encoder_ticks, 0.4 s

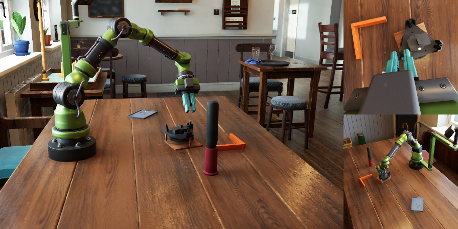R joints -34 39 -9 82 -54 88 95, 451 107 127, 6 -57 -82, -99 -11 0, 14. Camera 201 -1313 489, 12 96 -26, 99 -12 0
1663,2489,1944,2984,1437,3054,3132,14

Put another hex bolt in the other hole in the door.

1883,2397,2057,3057,1737,2875,2984,17
